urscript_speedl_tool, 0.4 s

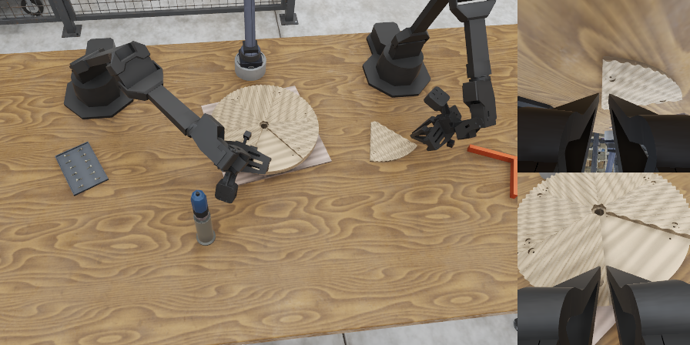R -6 914 654, 23 76 61, 93 0 -36, 6. L 458 939 747, -48 77 41, -65 0 -76, 10. Camera 1744, 2 84 55, 100 -2 0

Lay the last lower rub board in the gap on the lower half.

speedl(in_tool([0.012, -0.001, -0.013, 0.00, 0.00, 0.00]), a=5) # right
rq_move(230) # right
speedl(in_tool([0.000, 0.000, 0.000, 0.00, 0.00, 0.00]), a=5) # left
rq_move(215) # left
